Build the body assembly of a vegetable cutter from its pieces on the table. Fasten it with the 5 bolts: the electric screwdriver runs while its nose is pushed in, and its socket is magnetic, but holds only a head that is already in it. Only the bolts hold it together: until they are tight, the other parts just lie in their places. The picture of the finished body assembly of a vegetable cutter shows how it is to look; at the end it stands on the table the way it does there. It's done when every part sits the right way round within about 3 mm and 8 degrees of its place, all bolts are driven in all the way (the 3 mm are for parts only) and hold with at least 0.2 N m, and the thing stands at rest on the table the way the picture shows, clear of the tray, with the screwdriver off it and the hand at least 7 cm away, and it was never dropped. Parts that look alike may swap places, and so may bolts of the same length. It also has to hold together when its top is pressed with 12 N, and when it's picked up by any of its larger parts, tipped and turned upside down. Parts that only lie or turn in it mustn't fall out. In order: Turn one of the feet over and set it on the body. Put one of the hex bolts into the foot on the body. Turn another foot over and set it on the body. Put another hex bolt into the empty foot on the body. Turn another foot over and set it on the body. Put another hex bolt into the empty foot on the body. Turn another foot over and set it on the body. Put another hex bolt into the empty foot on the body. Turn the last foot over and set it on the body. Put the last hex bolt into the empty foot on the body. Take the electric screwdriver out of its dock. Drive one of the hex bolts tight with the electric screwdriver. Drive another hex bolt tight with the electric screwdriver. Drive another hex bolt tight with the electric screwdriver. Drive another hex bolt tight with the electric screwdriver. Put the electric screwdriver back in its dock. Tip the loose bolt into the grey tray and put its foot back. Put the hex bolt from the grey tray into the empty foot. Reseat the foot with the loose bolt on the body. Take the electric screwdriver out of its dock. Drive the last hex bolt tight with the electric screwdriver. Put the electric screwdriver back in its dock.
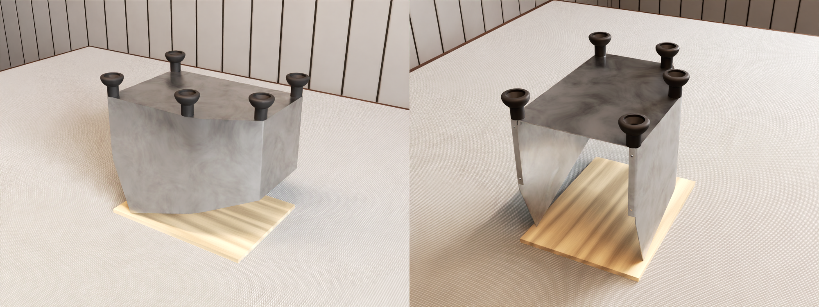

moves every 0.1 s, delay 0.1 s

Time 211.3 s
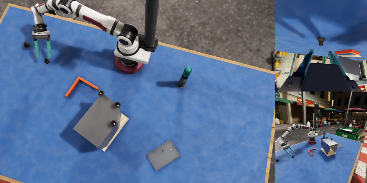C573 R365811398500558419600500500052

hold
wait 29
R499503500
R499507501
R499511501
R499515500
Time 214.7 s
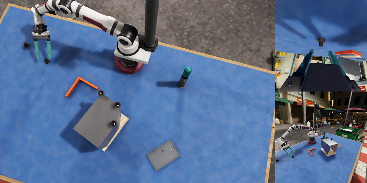C573 R365813398500558419600500500052

R499517500
R499516500
R499514500
R499510500
R500505500
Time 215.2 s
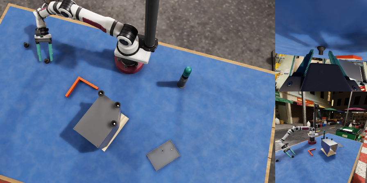C573 R364821398500558419600500500052

R500503500500500500494
hold
R500500500500500500494
R500500500500500501494
R500500500500500501494
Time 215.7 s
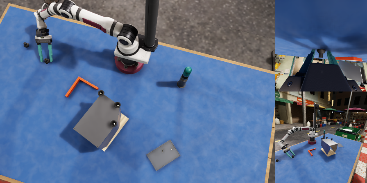C573 R364822398500558419600500500044

R500500500500500500494
R500500500500500500494
R500500500500500500494
R500500500500500500494
hold
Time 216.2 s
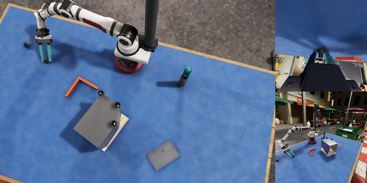C573 R364822398500558419600500500030

hold
R500500500500500500494
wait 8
R500498500
R500496500501500500500
R501494499503500500500
R502491497505500500500
R503490494509500500500
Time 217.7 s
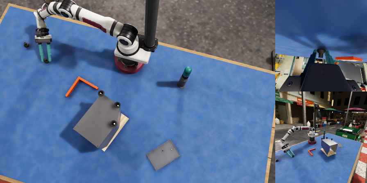C573 R364821398500560420600501500030

R504491490513499500500
R506494488516499500500
R507496488518499500500
R507498488519499500500
R507499488519498500500
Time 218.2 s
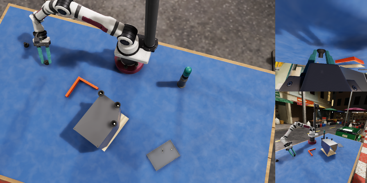C573 R367817393500578437600501501030

R507500487518498500500
R506500487518499500500
R506501487519499501500
R506502487519499501500
R506502487519499501500
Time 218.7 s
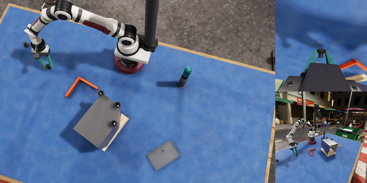C573 R370817385500595468600501503030

R506501488519499500500
R506501488518500501500
R507501487518500501500
R507501487519499501500
R506501488519499501500
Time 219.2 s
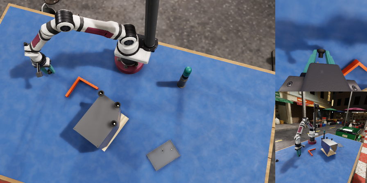C573 R373818378499600502600501505030

R506500488519499502500
R506500488518499502500
R505500487518499501500
R506501487519500501500
R506500488519500502500
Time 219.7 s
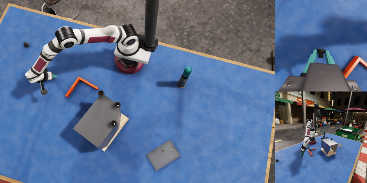C573 R376819371497593536600500507030

R507500489519499502500
R506500488518499502500
R506501488518499502500
R506503489517499501500
R505505490514499501500
